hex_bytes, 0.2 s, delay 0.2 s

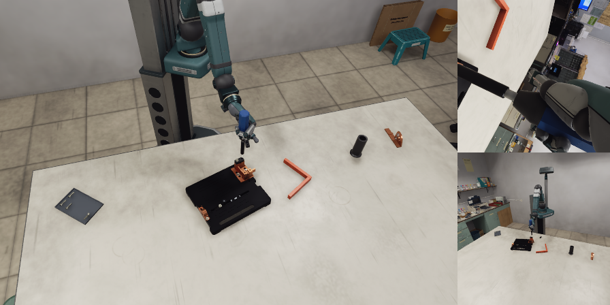R 39 832 743, -27 40 -87, 95 -1 -30, 0, tips 65 96 79, 21 34 82, 5 28 67. Base. Camera 1047, 0 76 65, 100 0 0

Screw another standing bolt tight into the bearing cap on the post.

8237F9812800800800FF7800800800800800800800800800800800800
